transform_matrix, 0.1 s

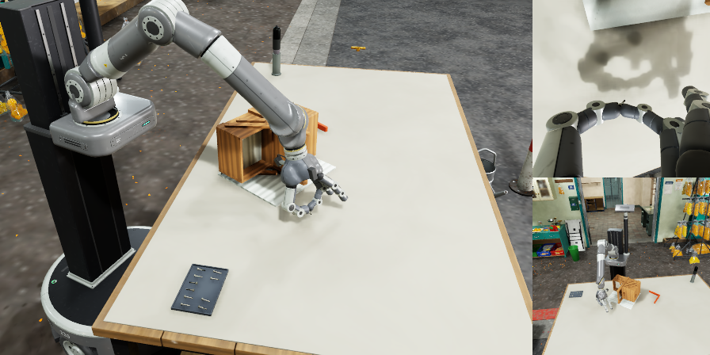R 757 70 34, 25 2 -97, 42 90 13, 0, tips 0 -13 157, 30 106 171, 0 8 159, -30 105 171. Base. Camera 1168 -934 855, -40 73 -55, 88 48 0
matrix: -0.873 0.419 0.248 0.757 0.438 0.899 0.021 0.070 -0.214 0.127 -0.968 0.034; gripper: 0.000; thumb: 0.000 -0.013 0.157; index: 0.030 0.106 0.171; middle: 0.000 0.008 0.159; ring: -0.030 0.105 0.171
base: 0.000 0.000 0.000

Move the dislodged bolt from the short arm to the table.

thumb: 0.000 -0.011 0.156; middle: 0.000 0.005 0.158; ring: -0.030 0.106 0.171
